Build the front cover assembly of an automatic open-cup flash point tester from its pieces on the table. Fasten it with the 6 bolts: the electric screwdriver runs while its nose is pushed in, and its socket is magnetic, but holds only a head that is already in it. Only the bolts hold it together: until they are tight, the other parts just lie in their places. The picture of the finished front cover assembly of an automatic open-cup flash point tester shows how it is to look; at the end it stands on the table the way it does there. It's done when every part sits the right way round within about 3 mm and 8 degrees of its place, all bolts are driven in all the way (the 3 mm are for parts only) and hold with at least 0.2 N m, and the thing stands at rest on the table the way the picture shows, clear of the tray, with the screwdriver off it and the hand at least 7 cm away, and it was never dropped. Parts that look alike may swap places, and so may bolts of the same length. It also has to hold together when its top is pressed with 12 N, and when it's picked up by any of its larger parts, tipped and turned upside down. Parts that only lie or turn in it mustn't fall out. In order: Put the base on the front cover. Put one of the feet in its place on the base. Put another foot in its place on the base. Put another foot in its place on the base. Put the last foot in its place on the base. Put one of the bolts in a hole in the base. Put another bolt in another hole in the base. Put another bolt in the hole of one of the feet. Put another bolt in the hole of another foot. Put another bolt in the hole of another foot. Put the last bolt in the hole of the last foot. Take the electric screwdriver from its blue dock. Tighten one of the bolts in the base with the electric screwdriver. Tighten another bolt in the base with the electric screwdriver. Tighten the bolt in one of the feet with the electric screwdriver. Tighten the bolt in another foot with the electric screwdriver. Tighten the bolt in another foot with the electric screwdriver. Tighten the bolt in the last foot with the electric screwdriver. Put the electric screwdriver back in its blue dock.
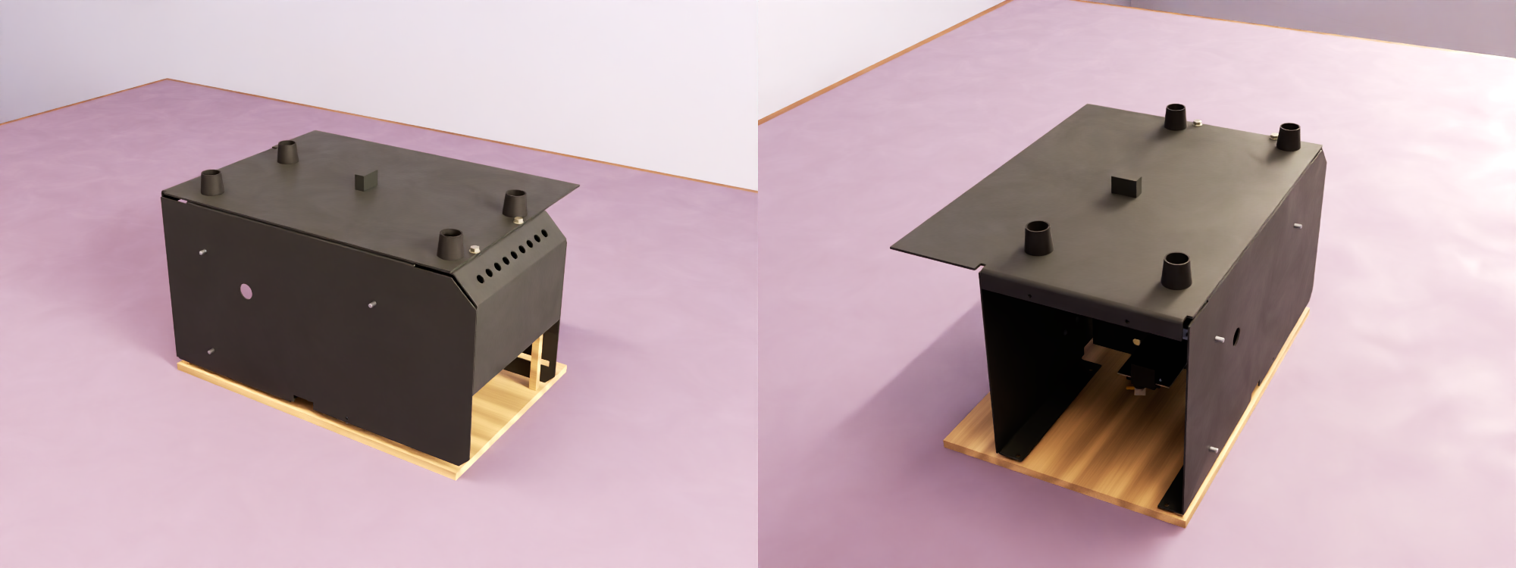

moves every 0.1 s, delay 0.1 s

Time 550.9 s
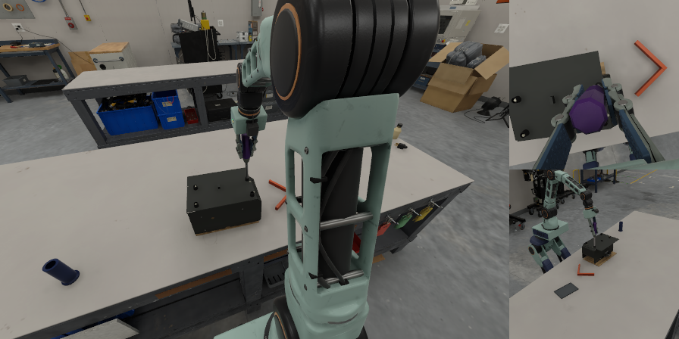C540 R492601393491596526595500531027e514507293

hold
hold
hold
hold
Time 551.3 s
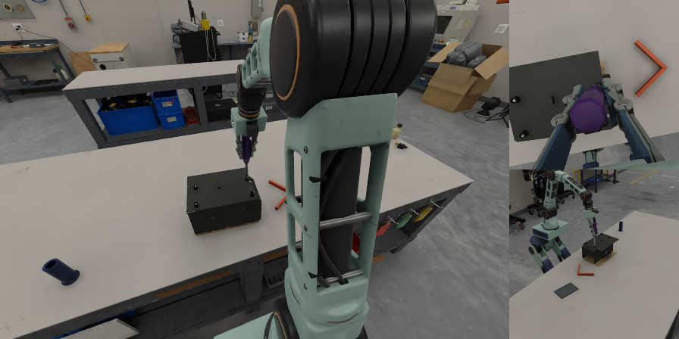C540 R492601393491596525595501531027e514507293

R500506500
hold
hold
hold
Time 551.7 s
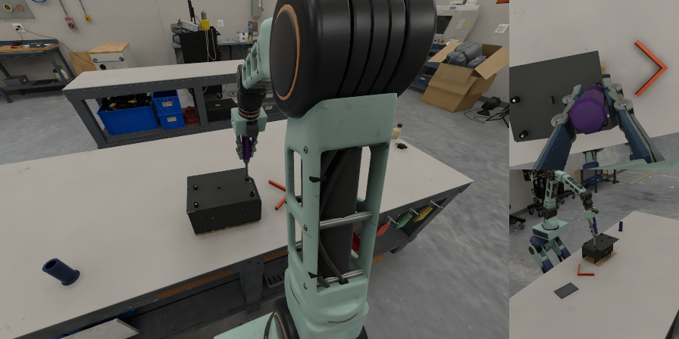C540 R492602393491596525595501531027e514507294

hold
R500506500
hold
hold
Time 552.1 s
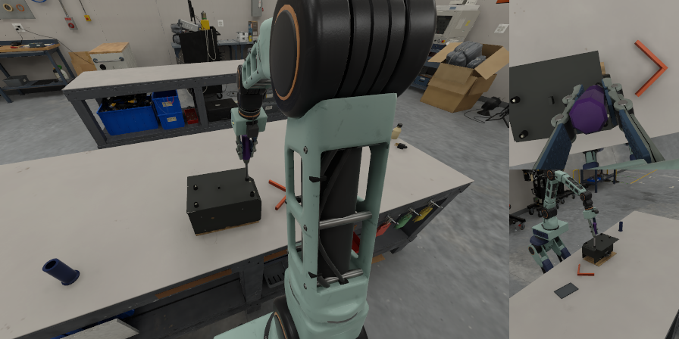C540 R492602393491596526595501531027e514507294

hold
hold
hold
hold
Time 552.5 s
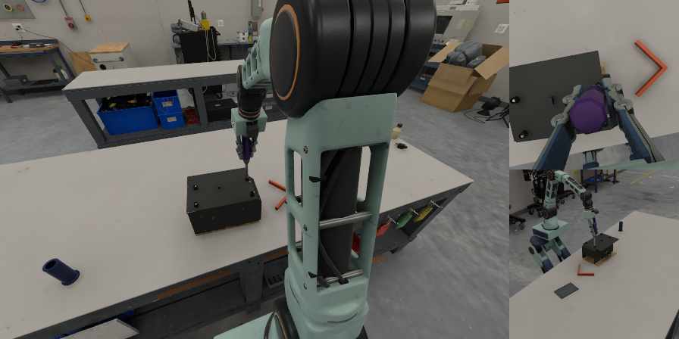C540 R492602393491596526595501531027e514507294

hold
hold
R500506500
hold
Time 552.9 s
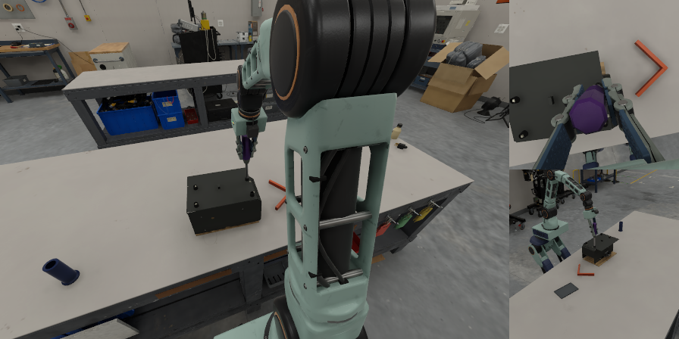C540 R492602393491596526595501531027e514507294

hold
hold
R500506500
hold
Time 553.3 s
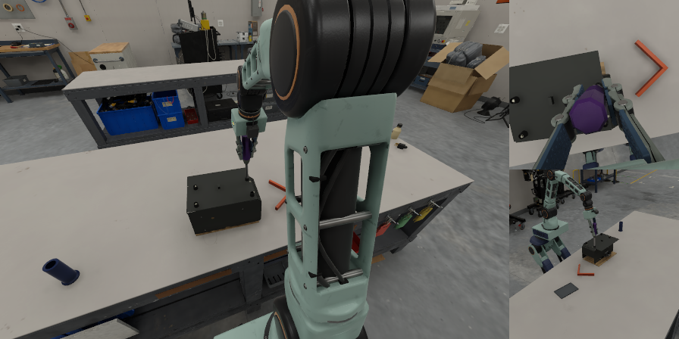C540 R492602393491596526595501531027e514508294

hold
hold
R500506500
hold
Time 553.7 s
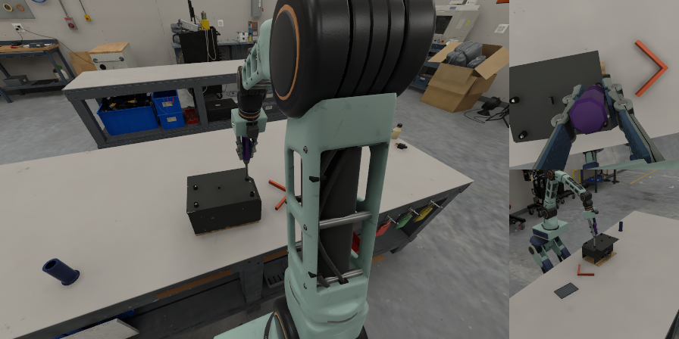C540 R492602393491596526595501531027e514508294

hold
hold
R499506500
hold
